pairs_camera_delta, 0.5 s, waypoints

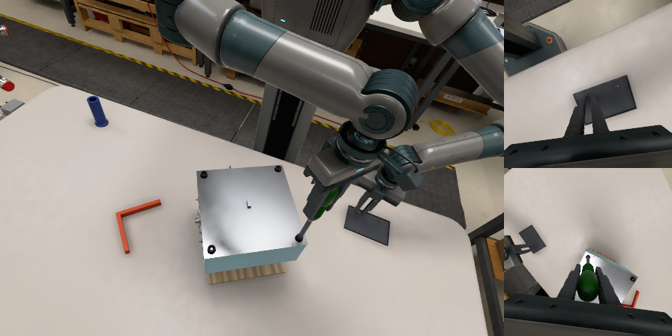R 133 78 557, -14 62 77, -87 31 -40, 35. L 366 142 940, -13 62 78, 82 50 -26, 14. Base. Camera 805, 13 -62 -77

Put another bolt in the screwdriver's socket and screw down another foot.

R: position x=+6 y=-26 z=-30 rotation rx=+0.0 ry=+0.1 rz=-0.1 grip=-10 | L: position x=-3 y=+12 z=+16 rotation rx=-0.1 ry=-0.7 rz=-0.5 grip=+2 | base forward=+0 left=+0 turn_left=+0.0
